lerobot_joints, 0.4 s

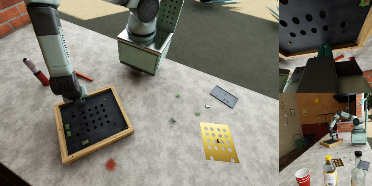R joints 33 60 35 104 -63 51 -11, 436 -140 69, -16 -22 -96, 80 -60 0, 6. Camera 604 231 644, -51 -19 -84, -44 89 6
{"j1.pos": 33.2, "j2.pos": 60.4, "j3.pos": 34.9, "j4.pos": 103.7, "j5.pos": -63.0, "j6.pos": 51.4, "j7.pos": -10.7, "grip.pos": 6}

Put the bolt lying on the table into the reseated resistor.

{"j1.pos": 26.0, "j2.pos": 63.1, "j3.pos": 31.8, "j4.pos": 98.0, "j5.pos": -61.4, "j6.pos": 60.8, "j7.pos": -9.3, "grip.pos": 0}
